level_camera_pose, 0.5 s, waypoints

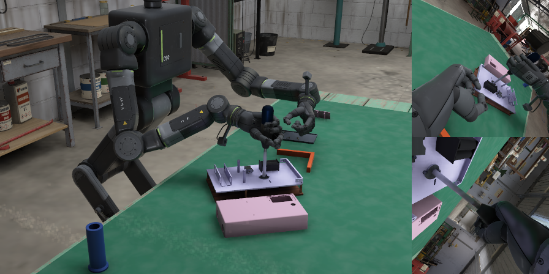R 187 543 1320, 27 12 -96, 95 15 28, 0, tips 17 48 122, 23 58 124, 5 51 124, -10 37 75, -23 36 72. L 272 585 1569, -82 28 -51, -56 -17 81, 2, tips 18 -34 106, 18 -60 108, 6 -43 74, -10 -40 66, -21 -39 59. Base. Camera 719, 0 37 93, 100 1 0
R547636580527512404595515528000t500500500i500500500m500500500r500500500l500500500 L568646642418528449444483581002t500500500i500500500m500500500r500500500l500500500 B500500500

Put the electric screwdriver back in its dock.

R547634580527513404595515528000t500505498i500498499m500498498r500504491l502503487 L568646642419528449444483581003
